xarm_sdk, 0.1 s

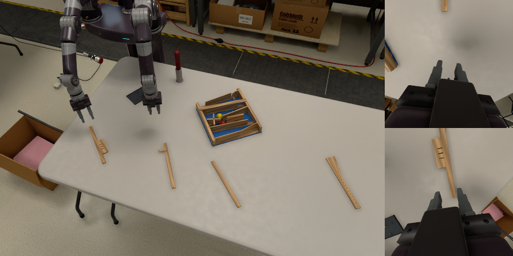R 594 11 110, 23 24 -94, 71 -71 -1, 40. L 464 350 135, -1 0 -100, 38 -93 0, 33. Base. Camera 1427 935 1372, -58 -23 -78, -32 95 -4
right.set_servo_cartesian([593.6, 11.1, 109.7, -179.7, -19.7, 44.9])
right.set_gripper_position(362)
left.set_servo_cartesian([463.9, 350.1, 135.1, -179.9, 0.4, 22.1])
left.set_gripper_position(297)
base.move(0.0, 0.0, 0.0)

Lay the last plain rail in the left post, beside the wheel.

right.set_servo_cartesian([599.3, 13.9, 87.6, -179.6, -19.7, 44.9])
left.set_servo_cartesian([464.0, 350.1, 134.9, -179.9, 0.4, 22.1])
base.move(-0.1, -0.1, 0.0)
